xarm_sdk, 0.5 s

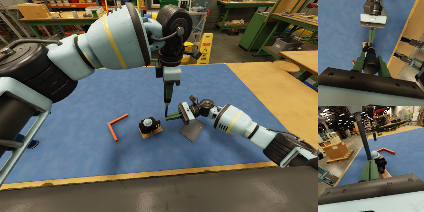R 477 -72 883, -14 98 -12, 99 14 0, 2. L 477 -62 1063, 0 -1 -100, -100 0 0, 35. Base. Head -4 50. Camera 175 -5 1342, 64 -5 -77, -7 -100 0
right.set_servo_cartesian([477.3, -71.8, 883.4, -178.1, -82.9, 96.4])
right.set_gripper_position(12)
left.set_servo_cartesian([476.7, -62.0, 1063.5, 180.0, -0.5, -89.8])
left.set_gripper_position(267)
base.move(0.0, 0.0, 0.0)
head.move(-4.1, 49.9)

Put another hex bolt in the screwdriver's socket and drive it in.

right.set_servo_cartesian([477.4, -71.8, 886.2, -178.3, -83.4, 96.6])
right.set_gripper_position(0)
left.set_servo_cartesian([476.7, -63.3, 1056.9, 179.9, -0.5, -89.8])
left.set_gripper_position(0)
base.move(0.0, 0.1, 0.0)
